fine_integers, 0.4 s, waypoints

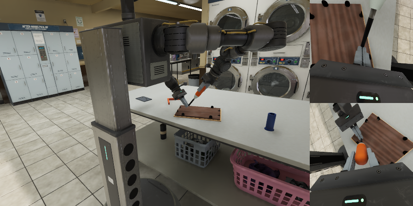R 463 -182 210, 0 58 -81, 96 -23 -17, 34. L 462 -75 77, 0 -66 -75, -100 0 0, 1. Base. Camera -520 -654 492, 70 63 -32, 66 -75 -5
46254,-18230,20975,-20789,-15550,-5023,3389,46232,-7450,7725,18033,-18023,6769,115,0,0,0

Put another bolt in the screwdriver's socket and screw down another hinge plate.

46210,-18244,21084,-20757,-15561,-4951,2415,46249,-7461,7707,18042,-18023,6782,1615,9,0,3
